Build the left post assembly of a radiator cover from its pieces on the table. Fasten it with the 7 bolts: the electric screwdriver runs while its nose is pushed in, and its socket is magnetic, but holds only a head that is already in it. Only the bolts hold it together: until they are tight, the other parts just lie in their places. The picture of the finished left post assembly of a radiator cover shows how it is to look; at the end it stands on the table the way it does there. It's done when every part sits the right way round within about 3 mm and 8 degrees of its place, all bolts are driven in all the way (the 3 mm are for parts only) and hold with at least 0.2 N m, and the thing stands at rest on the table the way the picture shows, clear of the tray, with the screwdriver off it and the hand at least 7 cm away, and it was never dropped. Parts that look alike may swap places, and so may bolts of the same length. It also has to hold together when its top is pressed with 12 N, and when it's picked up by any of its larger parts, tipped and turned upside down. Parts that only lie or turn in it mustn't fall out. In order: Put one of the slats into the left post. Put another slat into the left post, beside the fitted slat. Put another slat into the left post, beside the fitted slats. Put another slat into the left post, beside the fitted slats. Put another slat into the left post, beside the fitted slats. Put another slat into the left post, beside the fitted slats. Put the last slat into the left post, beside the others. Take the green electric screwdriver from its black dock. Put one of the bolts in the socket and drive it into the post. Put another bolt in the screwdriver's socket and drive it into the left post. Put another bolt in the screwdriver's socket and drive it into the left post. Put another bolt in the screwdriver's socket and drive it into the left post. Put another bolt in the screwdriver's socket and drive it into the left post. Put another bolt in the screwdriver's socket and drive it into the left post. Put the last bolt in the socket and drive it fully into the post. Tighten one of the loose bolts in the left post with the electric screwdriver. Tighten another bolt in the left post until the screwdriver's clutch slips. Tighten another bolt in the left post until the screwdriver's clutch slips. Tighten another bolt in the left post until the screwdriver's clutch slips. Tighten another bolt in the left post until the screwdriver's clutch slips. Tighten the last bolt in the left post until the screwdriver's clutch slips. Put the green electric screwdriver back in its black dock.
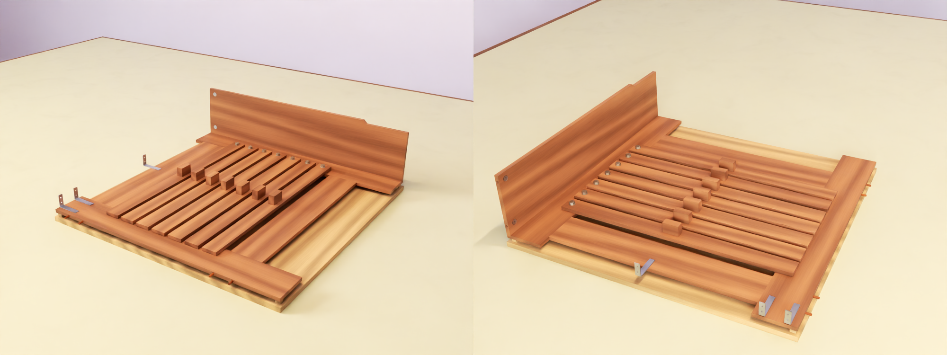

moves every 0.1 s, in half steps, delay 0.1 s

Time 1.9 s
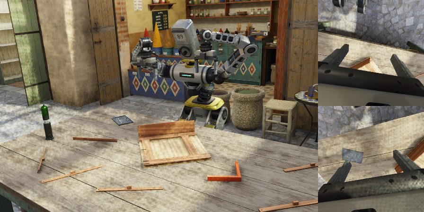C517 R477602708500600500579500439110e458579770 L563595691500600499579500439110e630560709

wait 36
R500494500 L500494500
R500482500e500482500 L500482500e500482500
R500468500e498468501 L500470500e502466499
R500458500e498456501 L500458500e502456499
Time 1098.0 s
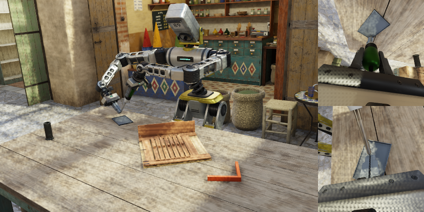C517 R429655714556571458440500420002e430583793 L447623701453581535440500420036e537585649

L496502500
L496500498
L496502498
hold
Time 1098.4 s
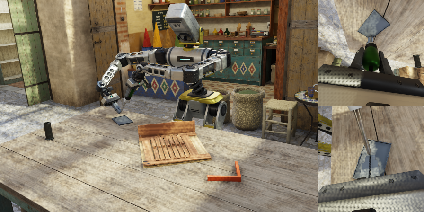C517 R429655714556571457440500420002e430583793 L447623701454582535439500420036e536586649

L500504500
L503504501499498503500
L503504501
L501502502
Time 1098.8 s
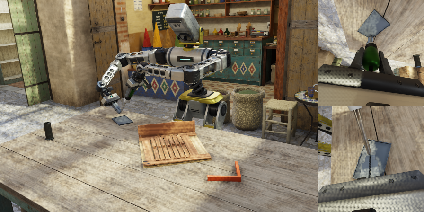C517 R429655714556571458440500420002e430583793 L447624701453581535440500420036e537586649

L500502504
L498500504
L495500503
L496500500
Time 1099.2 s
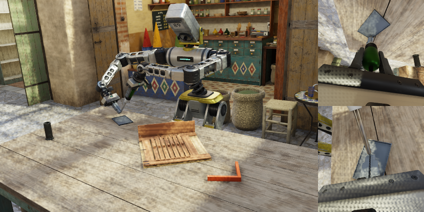C517 R429655714556571458440500420002e430583793 L447624701453581535440499420036e537586649

L496502498
hold
L498502497
L499504498
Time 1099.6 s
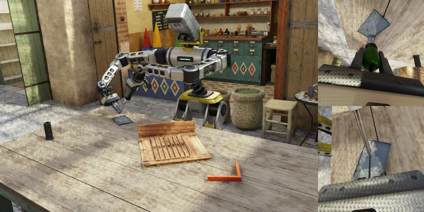C517 R429655714556571458440500420002e430583793 L447624701454581535440500420036e536586649

L500504500
L499506503
L496506505
L493508504
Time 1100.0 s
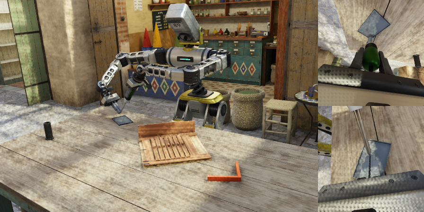C517 R429655714556571458440500420002e430583793 L447624701453581535440500420036e537586649

L492508505
L494508506
L497508507
hold
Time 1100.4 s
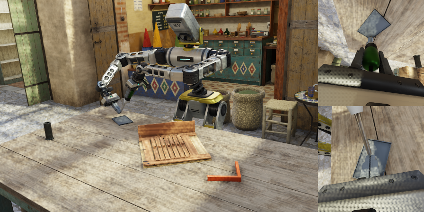C517 R429655715556572458440500420001e430583793 L446625702453581535440500420035e536586650

L496504505
hold
R505496497 L497500502
L499496498
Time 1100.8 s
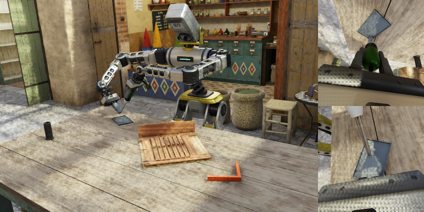C517 R429655715556571458440500420000e430583794 L446625702454582535440500420035e535587650

R500500500500500500500 L500498500500500500500
hold
hold
hold
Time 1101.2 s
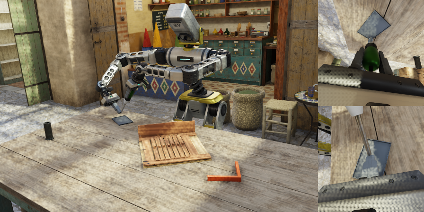C517 R429655715556572458440500420000e430583794 L446625702454582534440500420035e535586650

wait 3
L502498499
L503494498
L505492497
L503490498
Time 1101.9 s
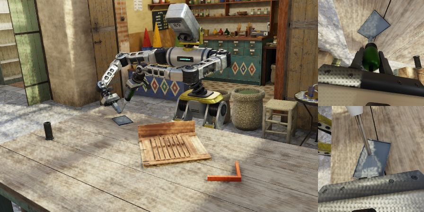C517 R429655715556571458440500420000e430583793 L446625702454582534440500420035e536586650

hold
L502496499
hold
hold
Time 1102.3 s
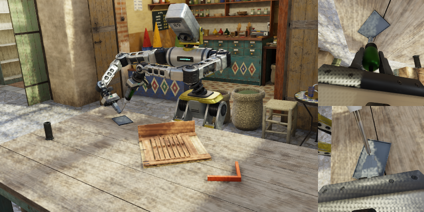C517 R429655715556571458440500420000e430583793 L447624702454582534440500420035e536586650

hold
hold
hold
hold
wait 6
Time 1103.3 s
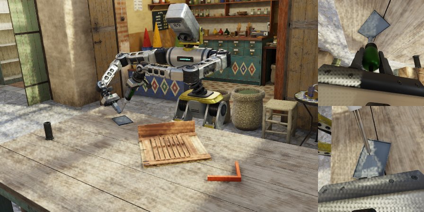C517 R429655715556571458440500420000e430583793 L447624701454582534440500420035e536586649

hold
hold
hold
hold
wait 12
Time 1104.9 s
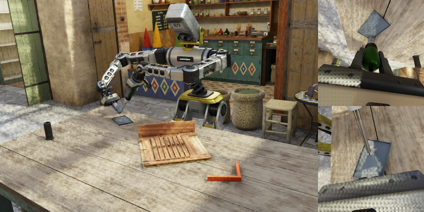C517 R429655715556571458440500420000e430583793 L447624701454582534440500420035e536586649

hold
hold
hold
hold
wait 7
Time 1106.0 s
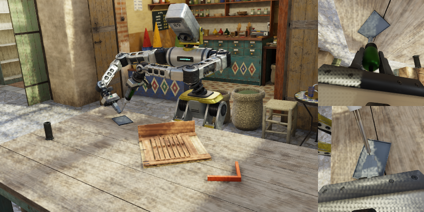C517 R429655715556571458440500420000e430583793 L447624701454582534440500420035e536586649

hold
hold
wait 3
R500500500500500500516
hold
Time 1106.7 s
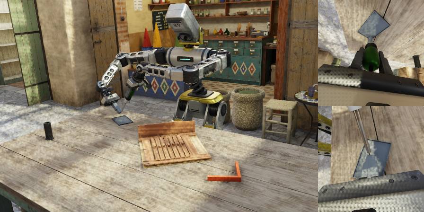C517 R429655715556571458440500420000e430583793 L447624701454582534440500420035e536586649

hold
hold
hold
hold
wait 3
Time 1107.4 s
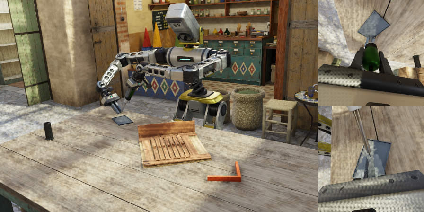C517 R429655715556571458440500420016e430583793 L447624701454582534440500420035e536586649

hold
hold
hold
hold
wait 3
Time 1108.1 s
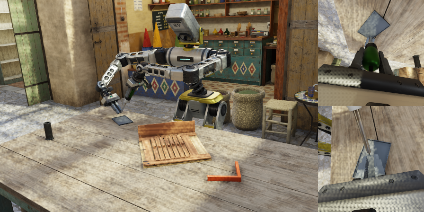C517 R429655715556571458440500420016e430583793 L447624701454582534440500420035e536586649

hold
hold
hold
hold
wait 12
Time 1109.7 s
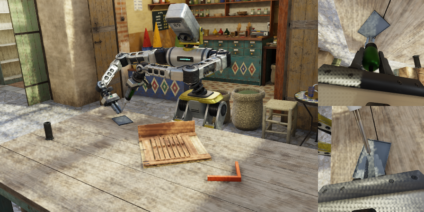C517 R429655715556571458440500420016e430583793 L447624701454582534440500420035e536586649

hold
hold
hold
hold
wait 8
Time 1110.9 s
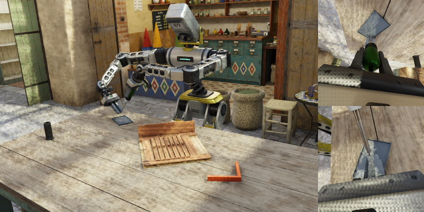C517 R429655715556571458440500420016e430583793 L447624701454582534440500420035e536586649

hold
hold
hold
hold
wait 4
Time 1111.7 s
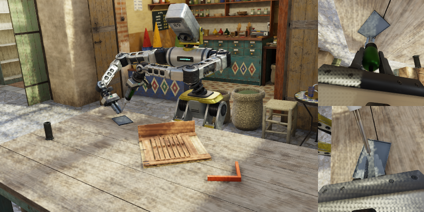C517 R429655715556571458440500420016e430583793 L447624701454582534440500420035e536586649

hold
hold
hold
hold
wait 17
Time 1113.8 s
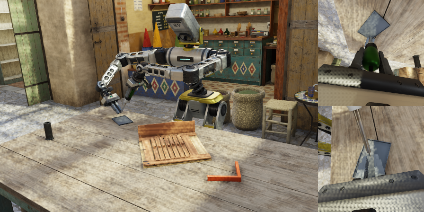C517 R429655715556571458440500420016e430583793 L447624701454582534440500420035e536586649

hold
hold
hold
hold
